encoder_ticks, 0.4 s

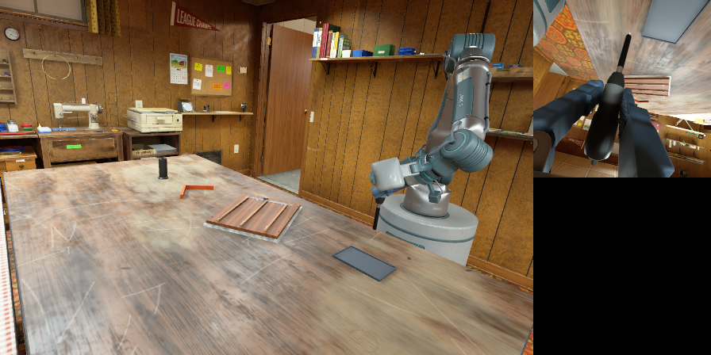R joints -25 20 114 -42 81 142, 441 10 956, -8 -77 -63, 99 -11 0, 30. Torso joints 54. Base. Camera 1223 402 1213, -64 -71 -28, -75 65 7
1764,2276,3349,1568,2966,3665,30,54,0,0,2048

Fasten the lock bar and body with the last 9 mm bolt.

1764,2275,3348,1568,2967,3664,21,54,6,-88,2048
